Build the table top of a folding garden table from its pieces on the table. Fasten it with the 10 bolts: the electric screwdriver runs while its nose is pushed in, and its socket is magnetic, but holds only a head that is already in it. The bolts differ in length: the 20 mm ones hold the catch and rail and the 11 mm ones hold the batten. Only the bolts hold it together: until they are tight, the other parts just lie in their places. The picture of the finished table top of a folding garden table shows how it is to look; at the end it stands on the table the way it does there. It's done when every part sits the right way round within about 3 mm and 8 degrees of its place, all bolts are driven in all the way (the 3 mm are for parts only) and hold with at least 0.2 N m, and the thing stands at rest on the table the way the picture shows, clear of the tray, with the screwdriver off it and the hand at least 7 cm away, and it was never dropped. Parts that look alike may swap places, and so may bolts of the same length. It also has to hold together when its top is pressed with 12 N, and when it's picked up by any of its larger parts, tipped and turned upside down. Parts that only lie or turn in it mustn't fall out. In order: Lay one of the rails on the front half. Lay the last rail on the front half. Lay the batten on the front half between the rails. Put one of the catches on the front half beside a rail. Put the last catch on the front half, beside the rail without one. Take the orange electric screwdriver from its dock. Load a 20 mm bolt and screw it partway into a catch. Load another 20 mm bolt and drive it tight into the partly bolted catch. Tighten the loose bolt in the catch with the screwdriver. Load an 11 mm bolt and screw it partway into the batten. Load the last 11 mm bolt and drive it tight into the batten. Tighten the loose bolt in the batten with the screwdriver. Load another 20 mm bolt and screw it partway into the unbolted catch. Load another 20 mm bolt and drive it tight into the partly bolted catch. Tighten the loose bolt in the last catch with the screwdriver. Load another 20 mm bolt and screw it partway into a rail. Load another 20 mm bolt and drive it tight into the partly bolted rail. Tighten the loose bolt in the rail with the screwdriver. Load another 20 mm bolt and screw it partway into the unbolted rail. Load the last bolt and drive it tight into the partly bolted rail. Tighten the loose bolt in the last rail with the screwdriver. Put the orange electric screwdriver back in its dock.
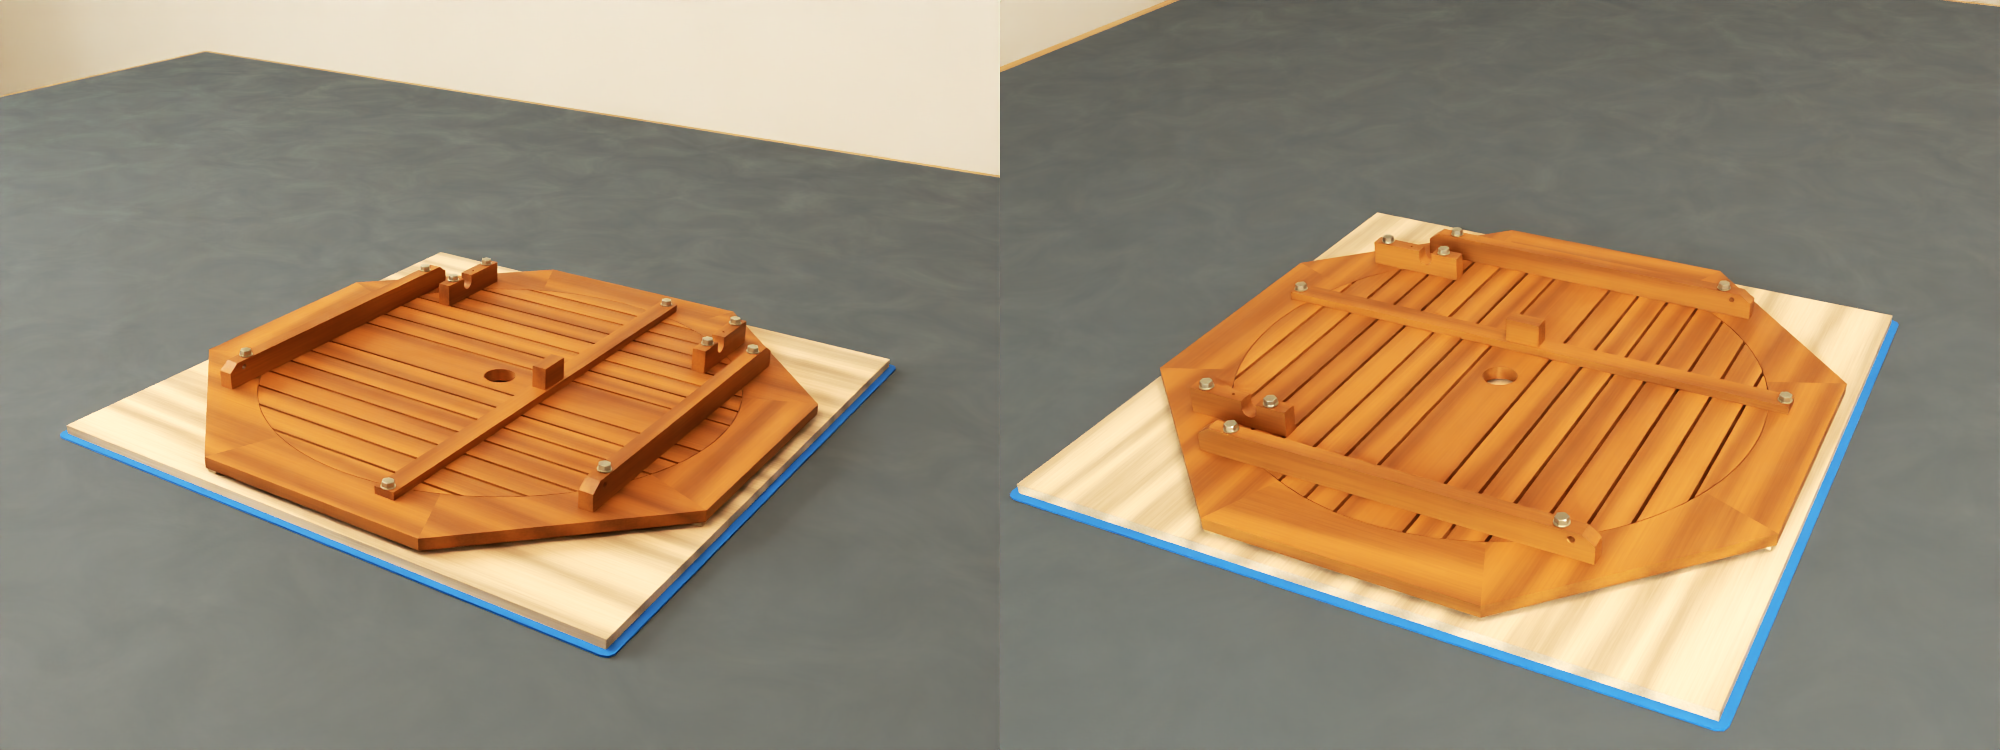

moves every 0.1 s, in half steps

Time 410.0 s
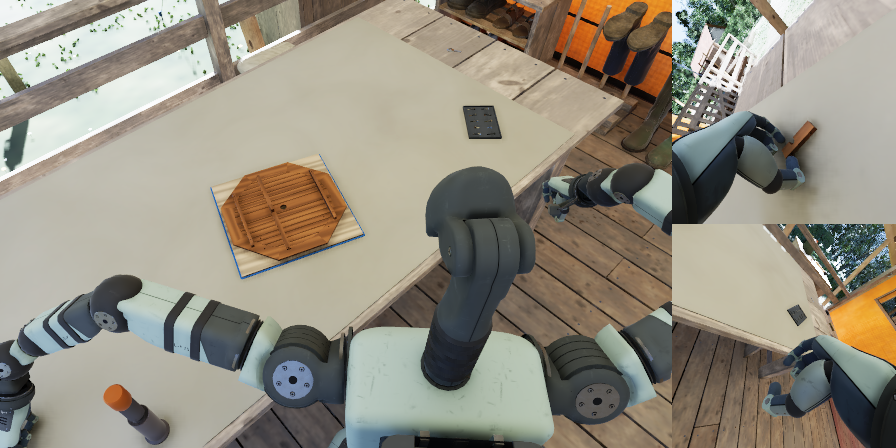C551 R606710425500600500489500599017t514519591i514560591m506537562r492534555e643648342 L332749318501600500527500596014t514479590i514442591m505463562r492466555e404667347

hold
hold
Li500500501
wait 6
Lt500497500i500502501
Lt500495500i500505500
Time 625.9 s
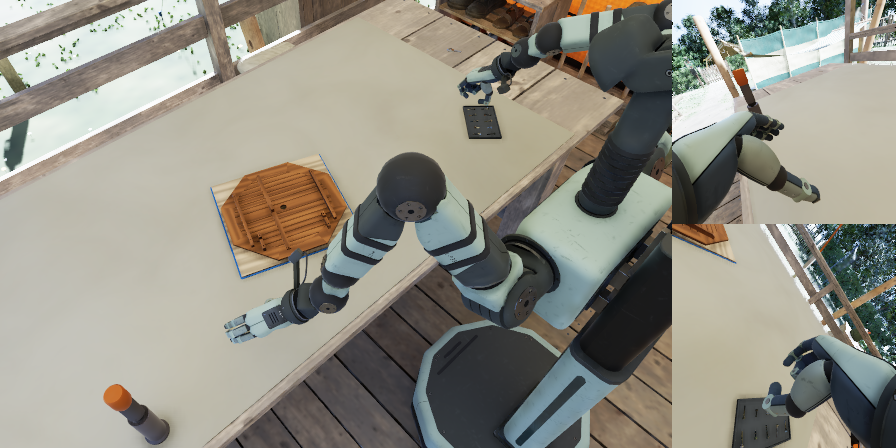C551 R581710521500600500422500563016t514519591i514560592m505536562r492534555e659632480 L445716367455580540579514560081t512510603i517411604m503410605r489410602e516619360

L484490403525492521500e472522434
L478490408527490524500e460536436
L469492413529490524500e453548440
L462496418529490524500e450558447
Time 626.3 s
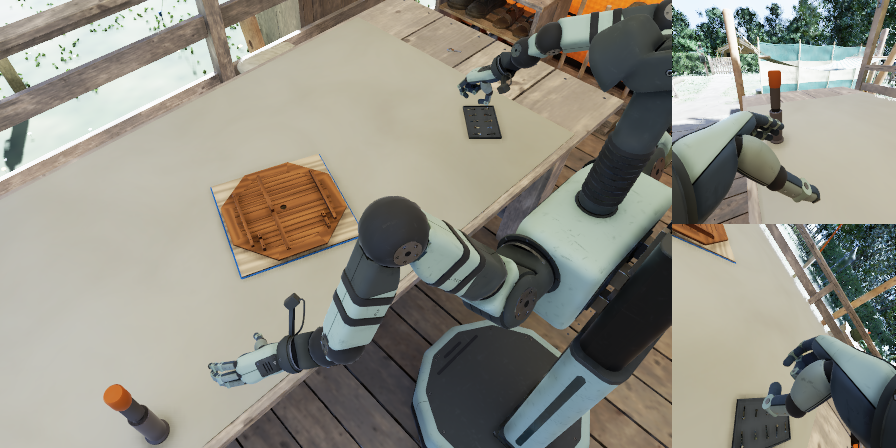C551 R581710521500600500422500563016t514519591i514560592m505536562r492534555e659632480 L439713344438560552571513569081t512510603i517411604m503410605r489410602e508626346

L457498428527492524500e451564459
L454498436527492524500e451566470
L451500443529492524500e460564469
L447504445529490524500
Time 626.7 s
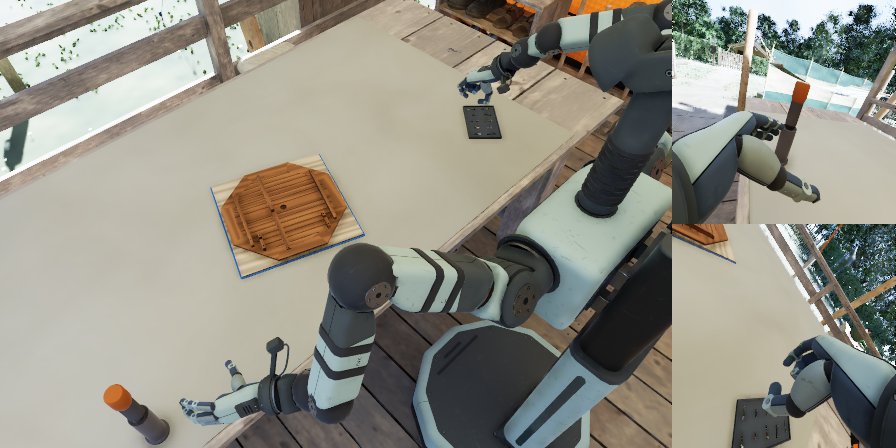C551 R581710521500600500422500563016t514519591i514560592m505536562r492534555e659632480 L430712331428540557565510575081t512510603i517411604m503410605r489410602e498640338

L444504446529490524500
L444502448529490524500e488556452
L443502456527490522500e488554466
L442502468524492519500
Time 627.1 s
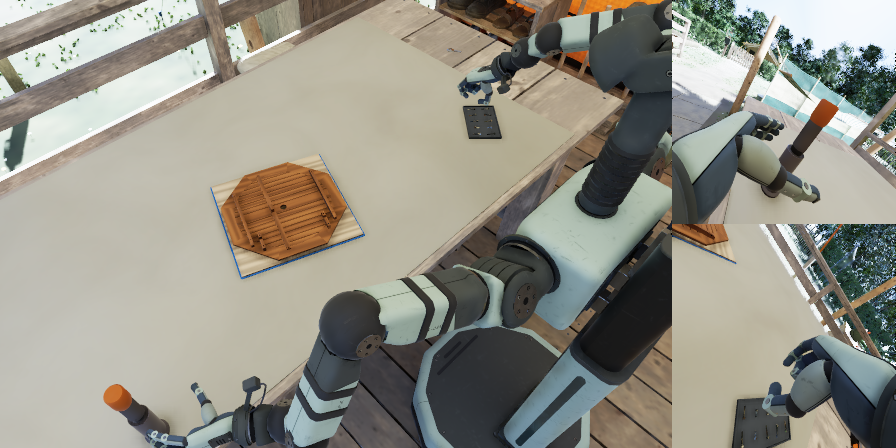C551 R581710521500600500422500563016t514519591i514560592m505536562r492534555e659632480 L415713319419511557558503582081t512510603i517411604m503410605r489410602e495652328

L441502486516494514500
L441502504511496509500
L445498519
L450496528502498500500
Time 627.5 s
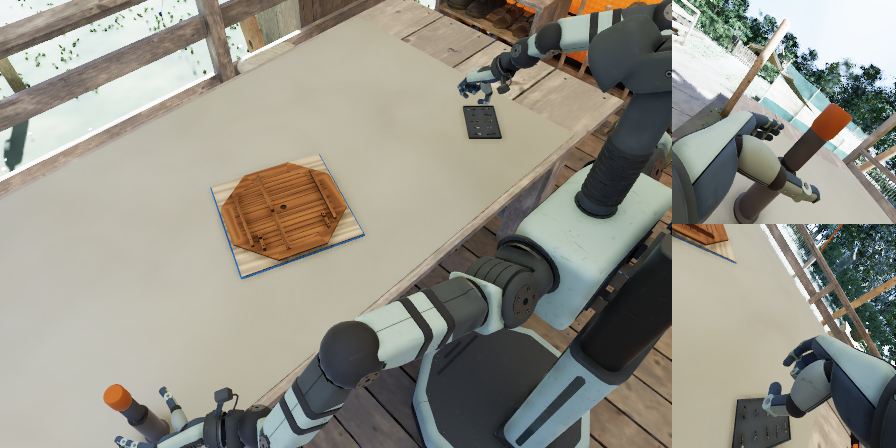C551 R581710521500600500422500563016t514519591i514560592m505536562r492534555e659632480 L404713318417500555555499583081t512510603i517411604m503410605r489410602e495661322

L453496532
L458498531
L469498522
L482496514
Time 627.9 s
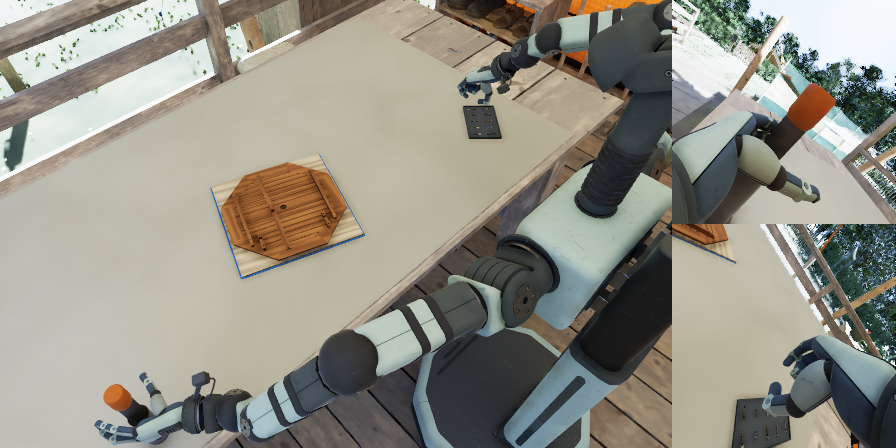C551 R580710521500600500422500563016t514519591i514560592m505536562r492534555e659632480 L393713325416500555555499584081t512510603i517411604m503410605r489410602e495666321

L493496507
hold
L502498500
hold
hold
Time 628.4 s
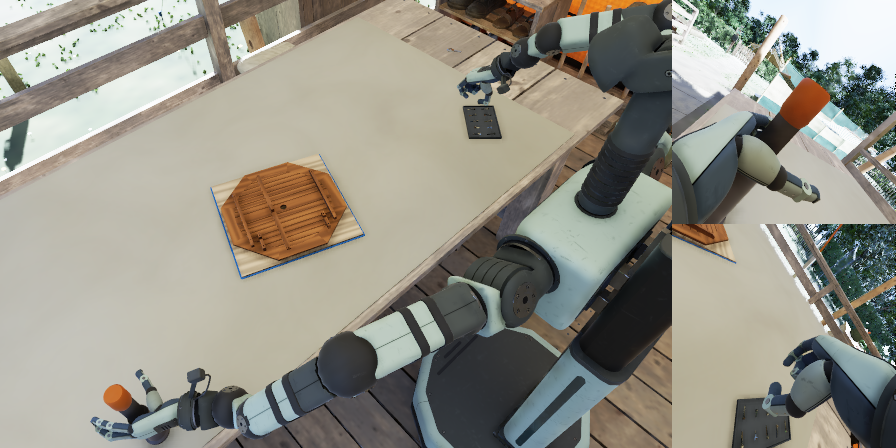C551 R581710521500600500422500563016t514519591i514560592m505536562r492534555e659632480 L391713326416500555555499584081t512510603i517411604m503410605r489410602e494667321

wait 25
L502496500
L498494504
L491494507
L489496509498500502500
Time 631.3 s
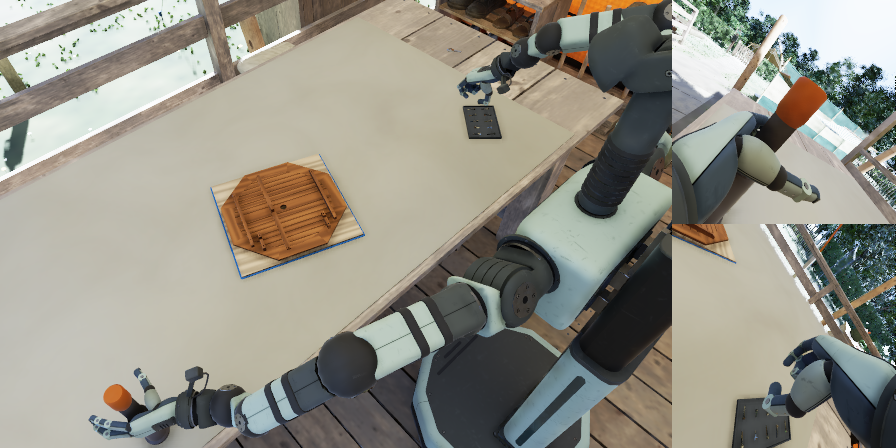C551 R581710521500600500422500563016t514519591i514560592m505536562r492534555e659632480 L390713327416500555555499584081t512510603i517411604m503410605r489410602e494667321

L491496507
L493496505
L496496503
L500496502
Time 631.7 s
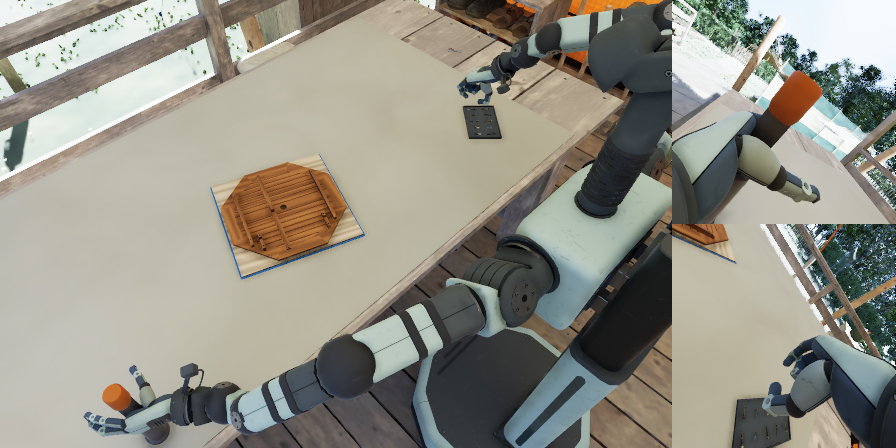C551 R581710521500600500422500563016t514519591i514560592m505536562r492534555e659632480 L388713328416500555555500584081t512510603i517411604m503410605r489410602e494669321

hold
hold
hold
hold
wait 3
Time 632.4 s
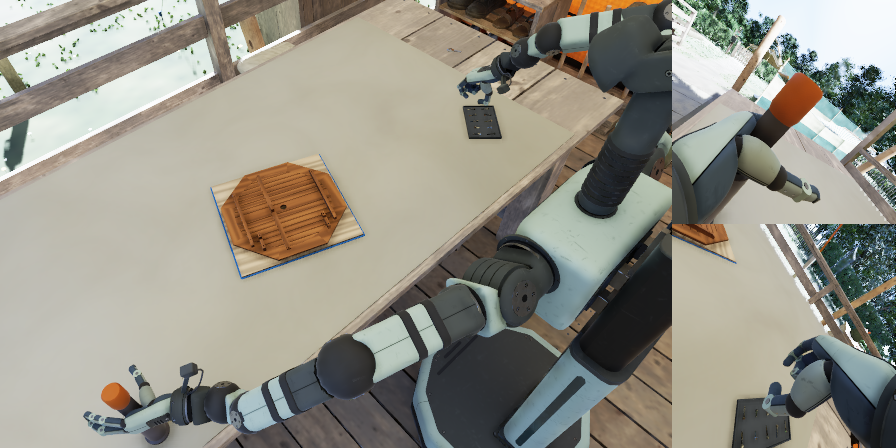C551 R581710521500600500422500563016t514519591i514560592m505536562r492534555e659632480 L388712328416500555555500584081t512510603i517411604m503410605r489410602e494669321

hold
Lt501500501i500502501
Lt502497502i500510503m500504500
Lt508478504i500538498m500522498r500515501
Lt512454497i500554475m501551476r501546491
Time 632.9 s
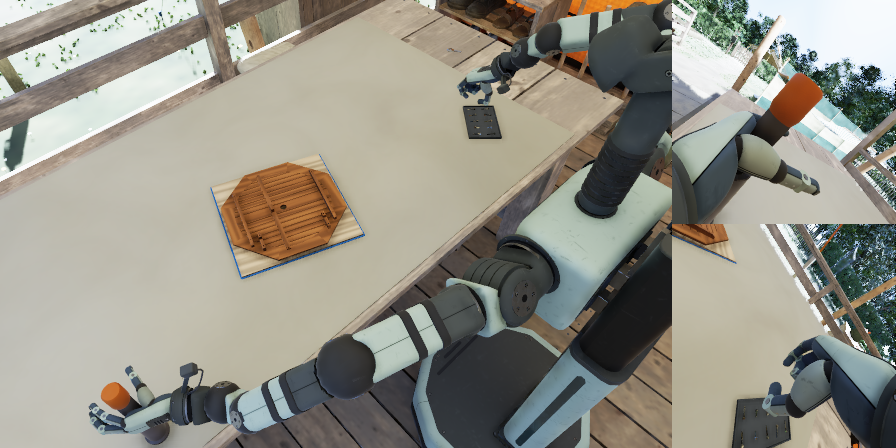C551 R581710521500600500422500563016t514519591i514560592m505536562r492534555e659632480 L388712328416500555555500584071t515505605i517426607m503418605r490413603e494669321

Lt512448487i500541450m501549458r502557465
Lt508459483i500516455m501529456r502541451
Lt505481487m500508474r501514458
Lt502488490i500497491m500501487
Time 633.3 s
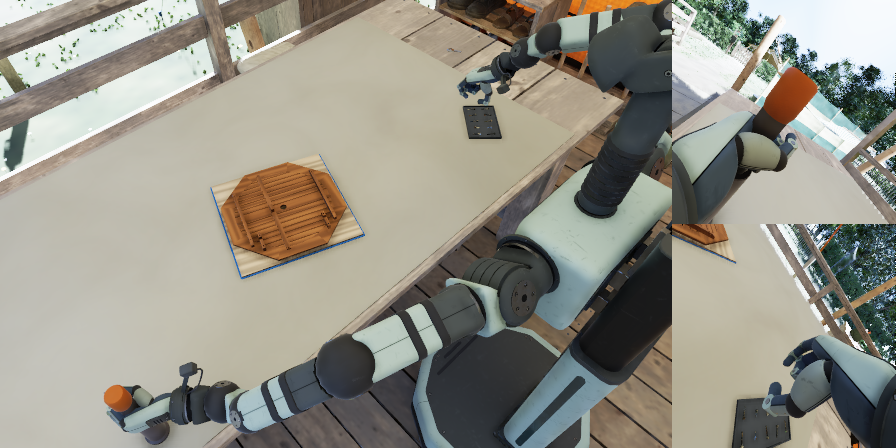C551 R580710521500600500422500563016t514519591i514560592m505536562r492534555e659632480 L387712328416500555555500584000t528452592i517469562m504467563r492472559e494669321

Lt501492492i500496492m500499490r500497489
Lt499493495i500495492m500498490r500496490
Lt500496497i500495491m500498489r500495490
Li500495491m500497489r500494490
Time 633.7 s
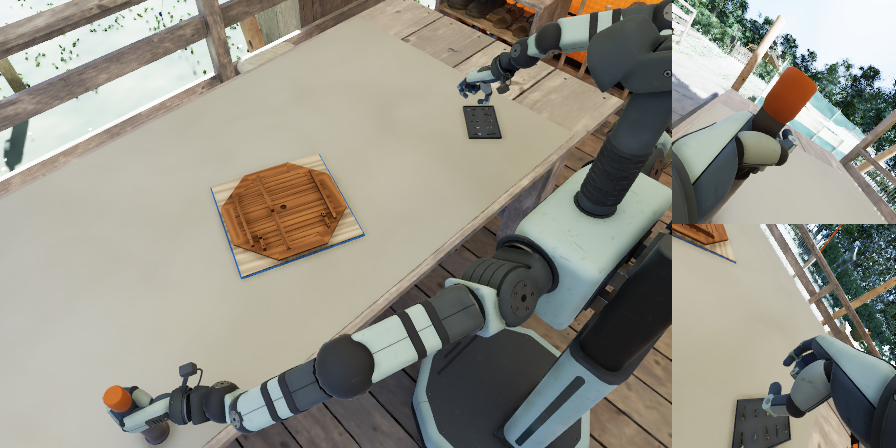C551 R580710521500600500422500563016t514519591i514560592m505536562r492534555e659632480 L387712328416499555555500584000t528448587i517469561m504468561r492472557e494669322

L506498499500500498500t501496497i500494490m500496489r500494489
Li500493490m500495489r500493489
Lt500495497i500493489m500495488r499492488
Lt500495497i500492489
Lm500494487r499491488
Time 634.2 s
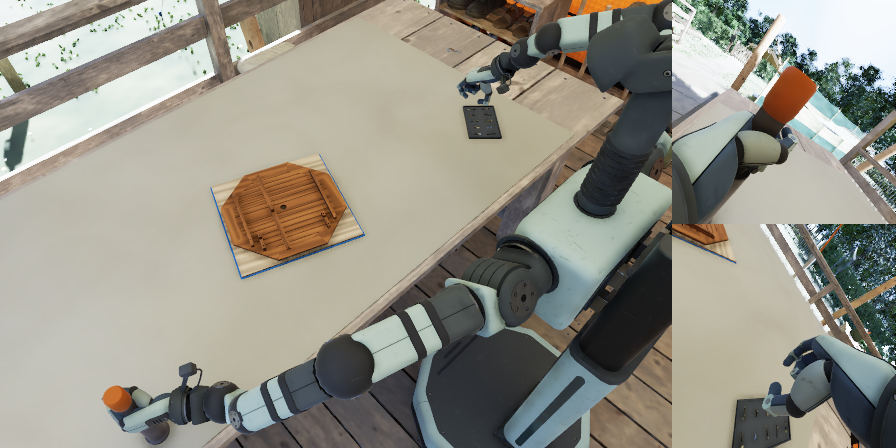C551 R580710521500600500422500563016t514519591i514560592m505536562r492534555e659632480 L387712329417499555555500583000t529446586i517469560m504468561r492472556e494669321

Lt500495497i501492489r499490488
Lm500493487r499490487
Li501492488m500493486
Lt499496497r500491487
Li500493488
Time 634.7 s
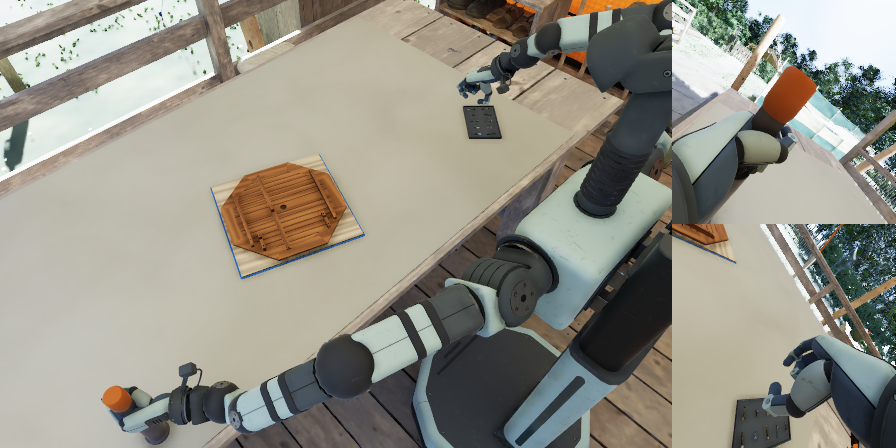C551 R580710521500600500422500563016t514519591i514560592m505536562r492534555e659632480 L387712329417499555555500583000t530446586i517469559m504469560r492473555e494669321

Lm500493486
Lt499496498m500493485
hold
L506494499498498500500r499490487
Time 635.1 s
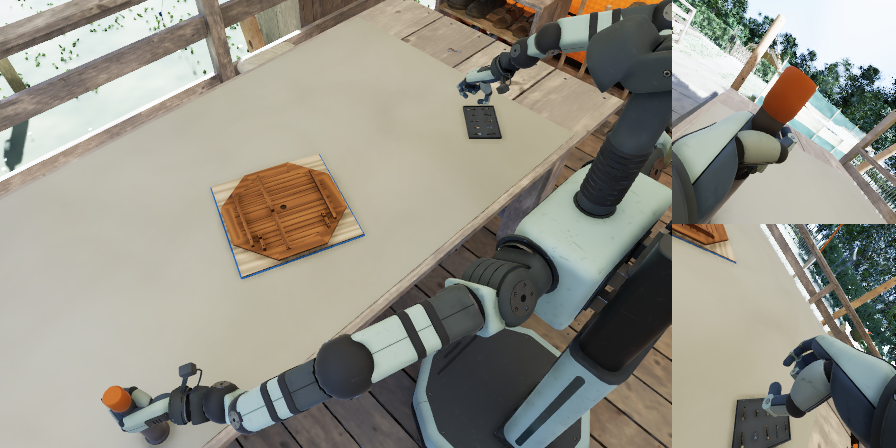C551 R580710521500600500422500563016t514519591i514560592m505536562r492534555e659632480 L387712329417499555555500583000t529446586i517469559m504469559r492473555e494669321

L504490501496500501500t498495497
L502472502i501493488
L502452502
L501432504
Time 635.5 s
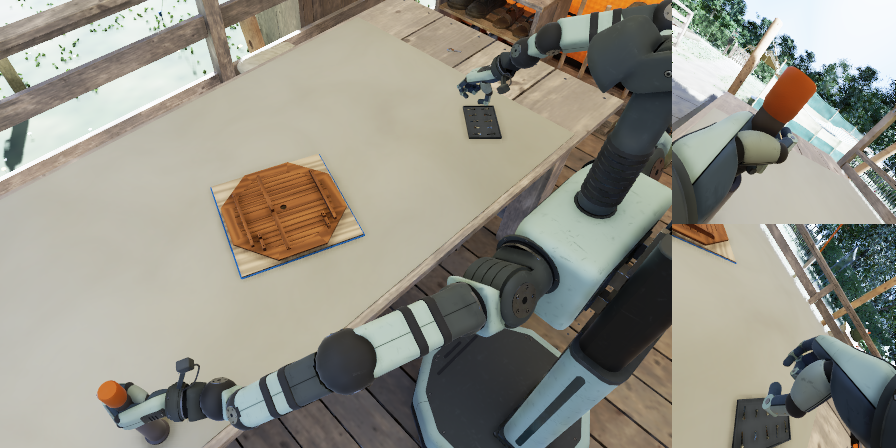C551 R581710521500600500422500563016t514519591i514560592m505536562r492534555e659632480 L387706329417499556556502583000t529446586i517469559m504470559r492474554e494666322

L502422500498498498500m501492485e508436519
L500418498e506432533
L502420498e505436539
L502424500e507442541
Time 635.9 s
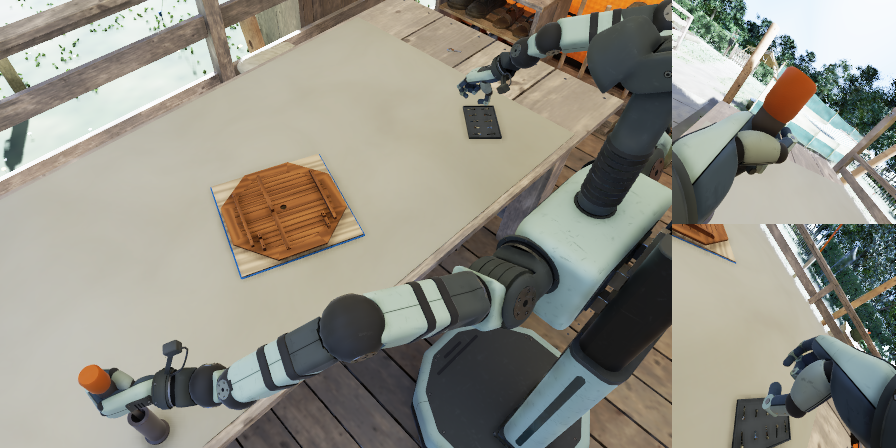C551 R580710521500600500422500563016t514519591i514560592m505536562r492534555e659633480 L387690329417500555555502583000t529446586i517469559m505470558r492474554e496651328

L502428500e507448543
L504442501t499494496i500493488m500492486r499489489
L504458501e506478517
L504476499
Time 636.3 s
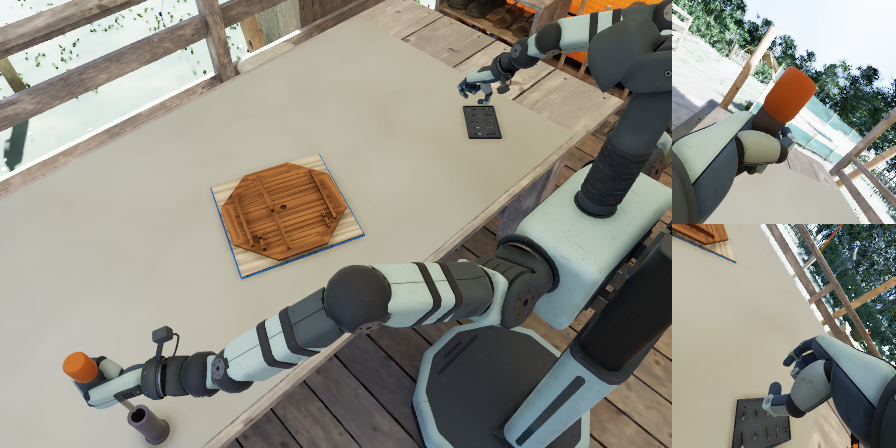C551 R581710521500600500422500563016t514519591i514560592m505536562r492534555e659633480 L387679329417500555555502583000t529445586i516469559m505470558r492474554e498643334

hold
Li501493487
hold
Lm500492486
Lt498494496
hold
Lr499489490
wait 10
Lm499492486
hold
hold
Lm500492486
hold
Lr500489490
hold
hold
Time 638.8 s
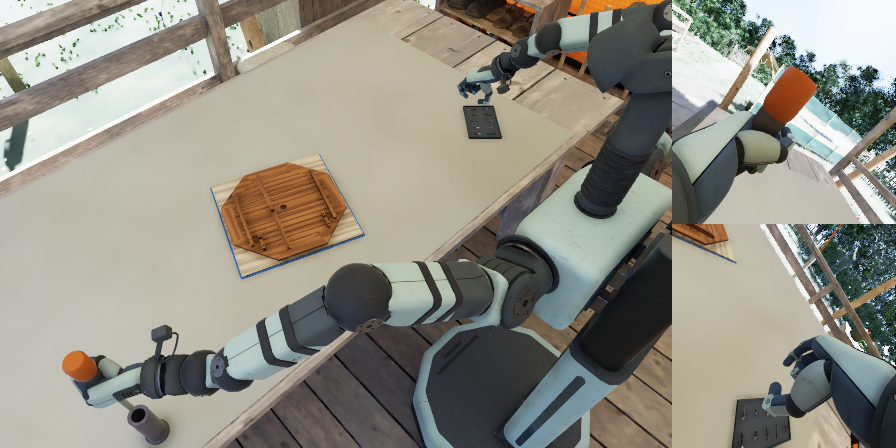C551 R580710521500600500422500563016t514519591i514560592m505536562r492534555e659633480 L387679329417500555555502583000t529445584i517469559m505470559r493473554e498642334

hold
Lt498494495
hold
Lm501492486
hold
Lr499490489
Lt498495497
Lm500492486
hold
hold
Lt499495497
hold
Lt499495498
hold
hold
hold
Lt498494496
hold
Lm499492486
Lr499489489
Lt498494495
Lm500492486
hold
hold
hold
hold
hold
hold
Lt498495497
hold
hold
Lm501492486
hold
Lt499495497
hold
Lr498489490
hold
Lm500492486
hold
hold
Lr500489489
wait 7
Lt499495497
hold
Lm499492486
hold
hold
hold
hold
Lm500492486
hold
Rt500502500i500499500
R508504503500502500500t501505500i501495500
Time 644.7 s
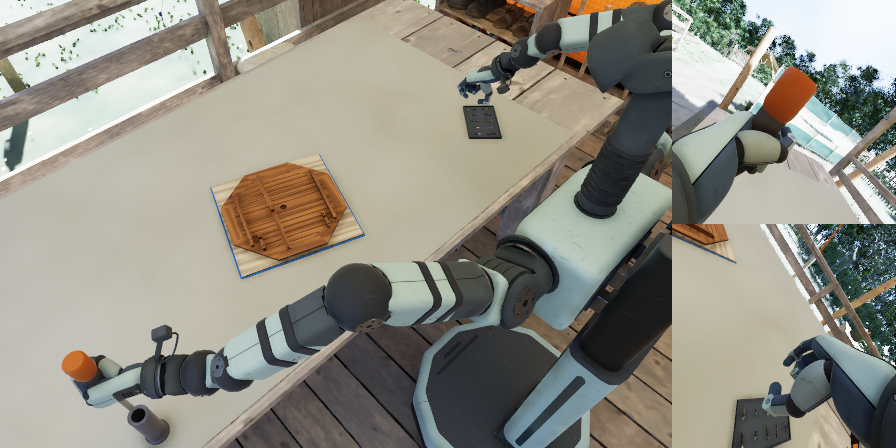C551 R580710521500600500422500563016t514519591i514559592m505536562r492534555e659633480 L387679329417500555555502583000t529445586i517470559m504470559r492473554e498642334

R513508510500504500500 Lt499494497m501492486
R520518521500508500500i501495500
R528526532500512502500t500502500i500495500
R541536544500516502500
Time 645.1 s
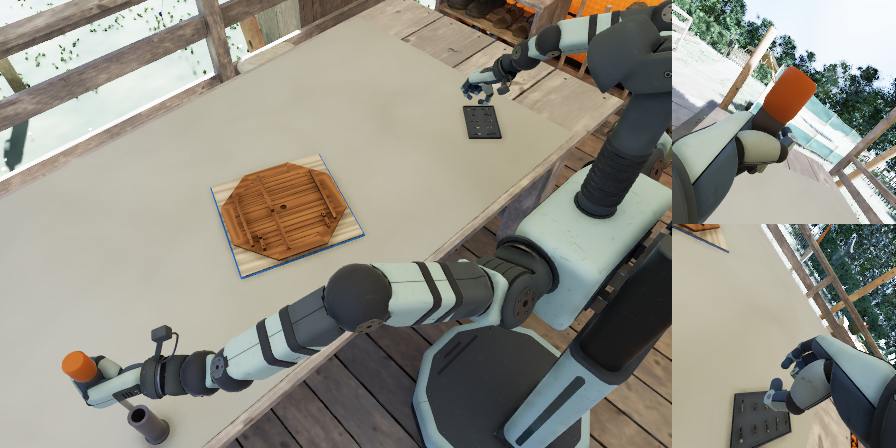C551 R584714525500600500426500567008t514524591i515553592m505536562r492534555e660635482 L386679329417500555555502583000t530445586i517469559m505470559r492473554e498642334

R547544555500520500500t500502500i500498500
R551550559500522500500t500503500 Lt499494495
R551550557500524500500t500500499i500498499 L502496498
R553550555500524500500t500500499i500497499m500500498r500500498
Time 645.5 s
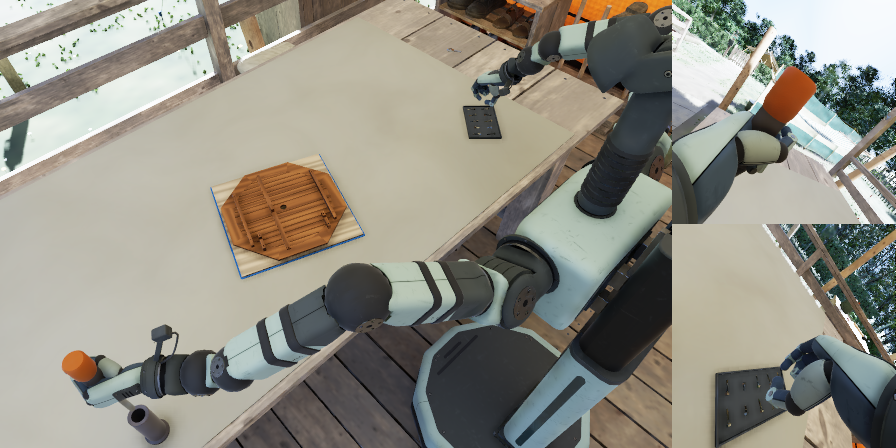C551 R593723536500600500436500577005t514526591i515551592m505536562r492534555e661641485 L387679329417500555555502583000t530445586i517469559m505470559r492473554e498642334

R555550556500522500500t500500499m500500497e507538521 Lm500492487
R552548553502522500500r500500497
R544546548502520500500t500501501i499502501m500500502r500500501
R532546534500514500500t500501501m500500502r500500502
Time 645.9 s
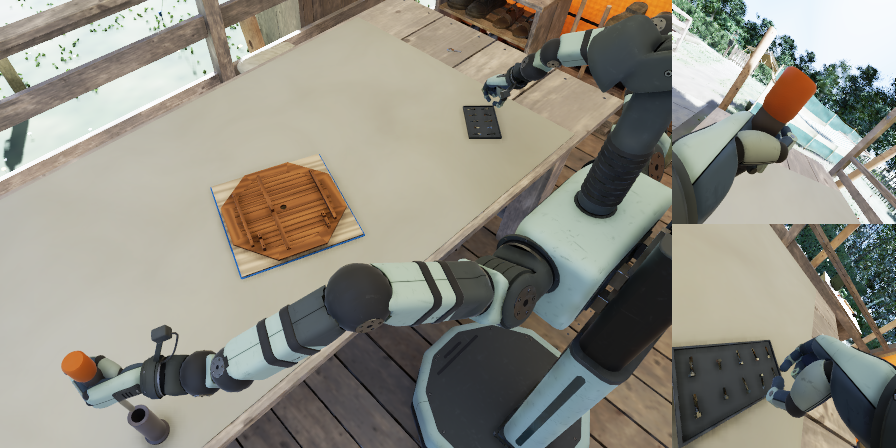C551 R604735549501600500451500587004t514526590i515549591m505536560r492534553e662648489 L387679329417500555555502583000t530445585i517469559m505470559r492473554e498642334

R518544518i500502501
R507536505i500501500m500500501 Lt499495497
R504526501502502500500 Lm499492486
R502514498
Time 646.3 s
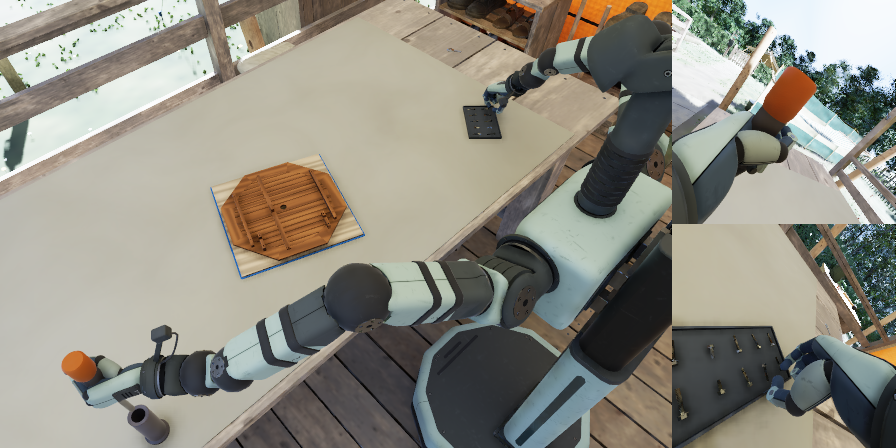C551 R607743551501600500454500589004t514527591i515551592m505536562r492534555e661652492 L386679329417500555555502583000t530445585i517469559m505470559r492473554e498642334

Lr498489490
hold
hold
hold
Lm500492486
Lr500489489
hold
Lm501492486
hold
Lt498495497
hold
hold
Li500493487
hold
hold
Lm500492486
Lt499496498
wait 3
Lt499495497
hold
hold
Lr499489490
hold
hold
Li501493487m499492486
Lt499495496
hold
Lm500492486
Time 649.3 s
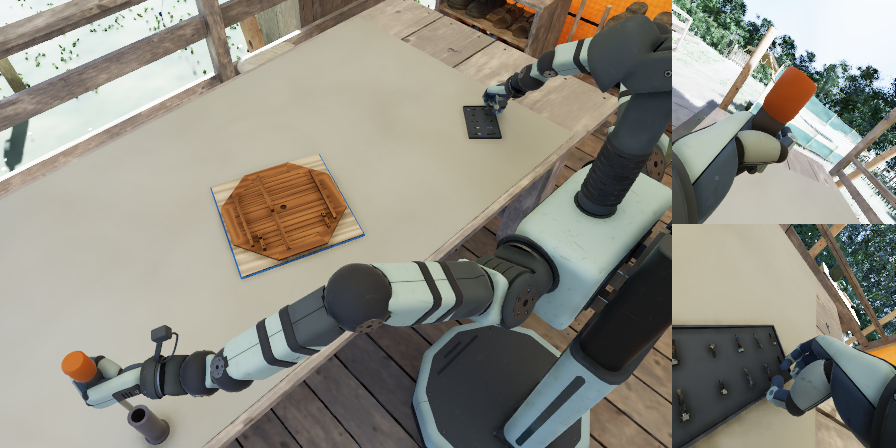C551 R606743551501600500454500589004t514527591i515551592m505536562r492534555e660652492 L386679329417500555555502583000t530445585i517470559m505470559r492473554e498642334

hold
hold
hold
hold
hold
hold
hold
Li501492488m501492486
hold
hold
Lt499495498
Lm500492486
hold
hold
hold
hold
Lt499495496
hold
hold
hold
hold
Lt498495497
hold
hold
hold
Lm499492486
hold
hold
Lm500492486
hold
hold
hold
hold
hold
Lt499495497
hold
hold
hold
Lm501492486
Lr499490489
hold
hold
Lm500492486
hold
hold
hold
hold
Lr499489490
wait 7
Lm499492486
hold
hold
Lm500492486
hold
hold
hold
R500504498
R498510498
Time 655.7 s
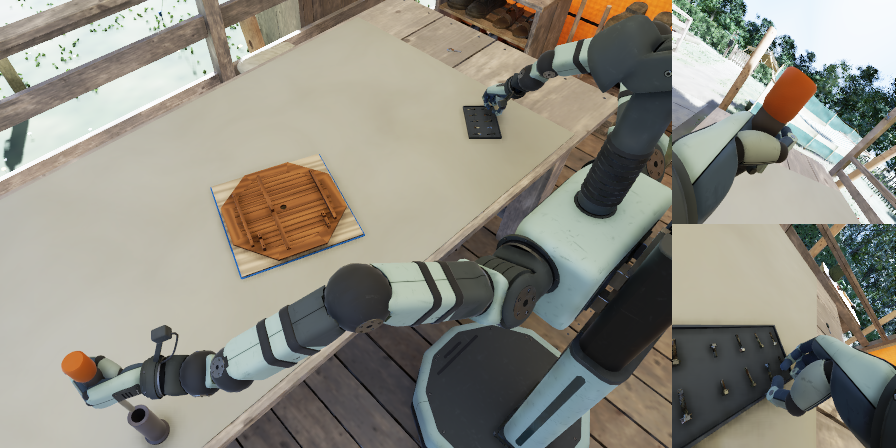C551 R606744551501600500454500589004t514527591i515551592m505536562r492534555e660653492 L386679329417500555555502583000t530445586i517469559m504470559r492473554e498642334

R496512498500498502500
R496512498 Lt499495496
R498512498
R500508498 Lm501492486
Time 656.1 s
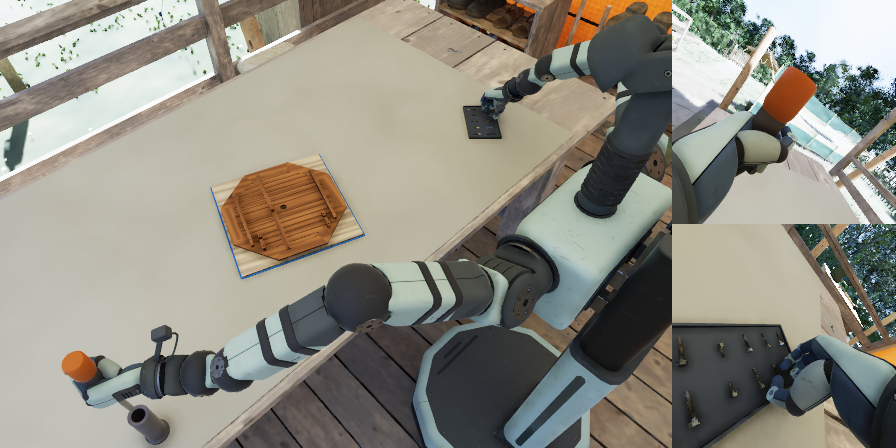C551 R605747551500600500454500589004t514527591i515551592m505536562r492534555e659654493 L386679329417500555555502583000t530445585i517470559m504470559r492473554e498642334

hold
hold
hold
Lt499496498
Lm500492486
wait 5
R502500500
R502502500
Lt498496497
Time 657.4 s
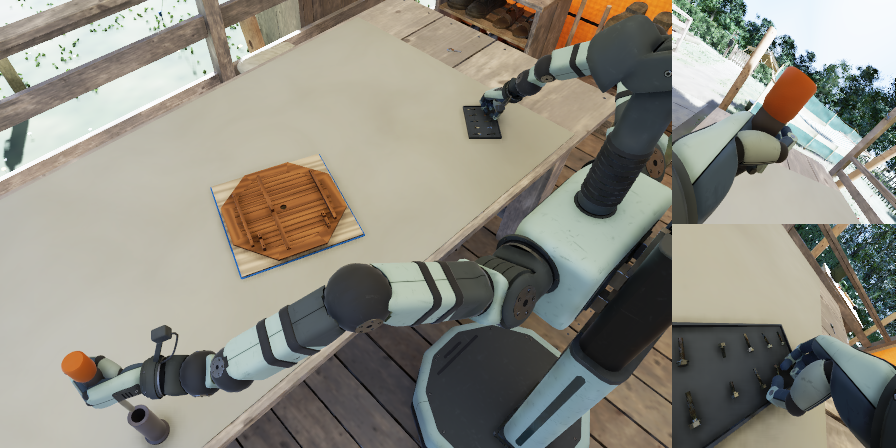C551 R605747551500600500454500589004t514527591i515551592m505536562r492534555e659654493 L386679329417500555555502583000t530445585i517470559m505470559r492473554e498642334

R502502500
R502502500
R504502499
Rt500503500i500497500 Li500492488m499492486
